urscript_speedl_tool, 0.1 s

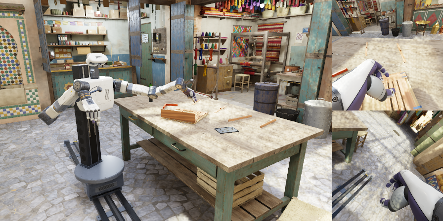R -405 427 1227, 0 100 0, 68 0 -74, 21, tips 15 22 125, 15 72 125, 7 43 75, -10 40 66, -21 39 59. L 249 475 1925, 45 88 -17, -38 1 -92, 22, tips 15 -21 125, 15 -72 126, 7 -44 74, -10 -40 66, -21 -39 60. Base. Camera 609, 0 28 96, 100 1 0

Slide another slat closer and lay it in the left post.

speedl(in_tool([0.000, 0.000, 0.000, 0.00, 0.00, 0.00]), a=5) # right
rq_move(200) # right
set_thumb([0.000, 0.000, 0.000]) # right
set_index([0.000, 0.000, 0.000]) # right
set_middle([0.000, 0.000, 0.000]) # right
set_ring([0.000, 0.000, 0.000]) # right
set_little([0.000, 0.000, 0.000]) # right
speedl(in_tool([0.000, 0.000, 0.000, 0.00, 0.00, 0.00]), a=5) # left
rq_move(197) # left
set_thumb([0.000, 0.000, 0.000]) # left
set_index([0.000, 0.000, 0.000]) # left
set_middle([0.000, 0.000, 0.000]) # left
set_ring([0.000, 0.000, 0.000]) # left
set_little([0.000, 0.000, 0.000]) # left
set_base([0.216, -0.117, 0.37])
